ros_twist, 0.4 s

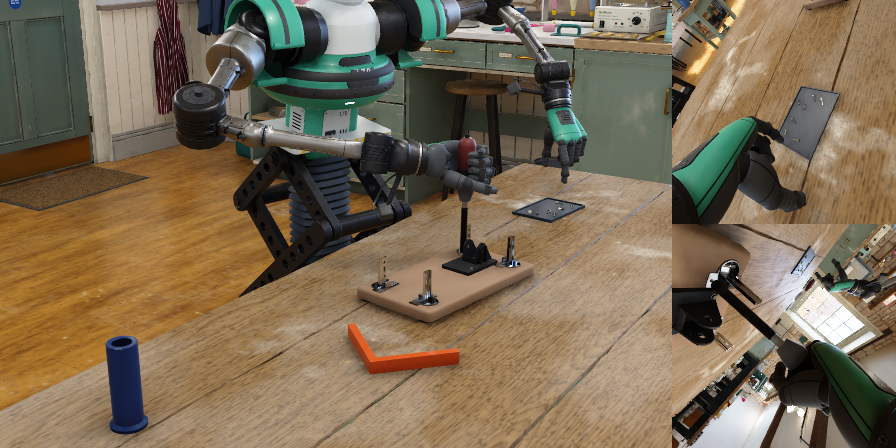R 610 -90 174, 94 35 -7, -35 91 -20, 0, tips 35 64 103, 20 37 69, 5 35 69, -9 31 66, -21 29 65. L 375 366 71, -15 7 -99, -90 39 17, 52, tips 15 -1 124, 15 -92 125, 6 -44 74, -10 -40 66, -21 -39 60. Base. Camera 1634 -1264 594, -75 59 -31, 62 78 -1

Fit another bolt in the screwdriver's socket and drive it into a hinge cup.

right_twist: {linear: {x: -0.004, y: -0.004, z: 0.001}, angular: {x: 0.00, y: 0.00, z: 0.00}}
right_gripper: {position: 0.000}
right_thumb: {thumb_x: 0.000, thumb_y: 0.000, thumb_z: 0.000}
right_index: {index_x: 0.002, index_y: 0.001, index_z: 0.000}
right_middle: {middle_x: 0.000, middle_y: 0.000, middle_z: 0.000}
right_ring: {ring_x: 0.000, ring_y: 0.000, ring_z: 0.000}
right_little: {little_x: 0.000, little_y: 0.000, little_z: 0.000}
left_twist: {linear: {x: 0.000, y: 0.000, z: 0.000}, angular: {x: 0.00, y: 0.00, z: 0.00}}
left_gripper: {position: 0.052}
left_thumb: {thumb_x: 0.000, thumb_y: 0.000, thumb_z: 0.000}
left_index: {index_x: 0.000, index_y: 0.000, index_z: 0.000}
left_middle: {middle_x: 0.000, middle_y: 0.000, middle_z: 0.000}
left_ring: {ring_x: 0.000, ring_y: 0.000, ring_z: 0.000}
left_little: {little_x: 0.000, little_y: 0.000, little_z: 0.000}
cmd_vel: {linear: {x: 0.000, y: 0.000}, angular: {z: 0.000}}
